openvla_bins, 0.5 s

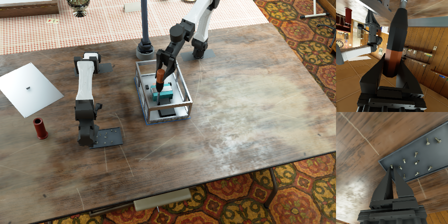R -342 106 1541, -10 59 80, 99 14 2, 9. L -36 -154 1528, -47 83 -29, 88 42 -23, 34. Camera 2071, 9 -62 -78

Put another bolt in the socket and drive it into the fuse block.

128 128 128 128 128 128 30 132 128 129 127 128 129 81
